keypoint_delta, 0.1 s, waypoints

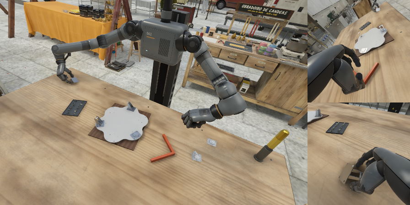R -591 673 1022, 53 85 -1, -21 12 -97, 27, tips 17 16 123, 26 76 125, 6 43 75, -13 40 66. L 232 516 483, -10 99 7, 99 11 -8, 7, tips 18 -30 107, 25 -63 109, 6 -44 75, -13 -40 66. Camera 690, 7 63 77, 99 -11 0

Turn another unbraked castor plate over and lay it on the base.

R500501500498500496500499505t500500500i500499500m500500500r500500499 L571449526513500493522504483t500499500i501500499m500500500r500500500
